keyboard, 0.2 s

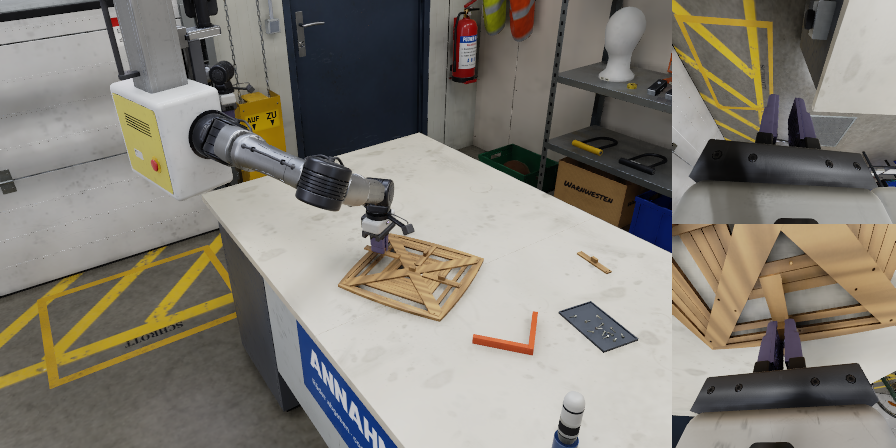R 69 847 1303, 0 100 0, -55 0 -84, 7. L -441 687 1982, 0 100 0, 38 0 -93, 16. Base. Camera 896, -3 51 86, 100 6 0

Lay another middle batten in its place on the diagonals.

R> f1 x7
